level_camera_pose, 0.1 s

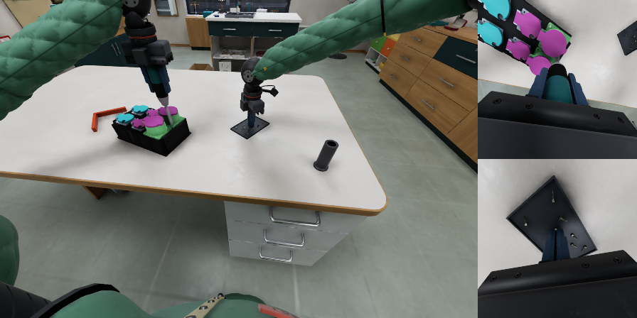R 52 429 624, 0 100 0, 41 0 -91, 1. L -239 232 526, 1 100 0, 99 -1 -10, 36. Base. Camera 444, 0 72 70, 100 0 0
R513607406500600500541500409001 L440558381501600500599499490036 B500500500

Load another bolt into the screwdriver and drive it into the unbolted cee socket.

L440559382501600500599499490030
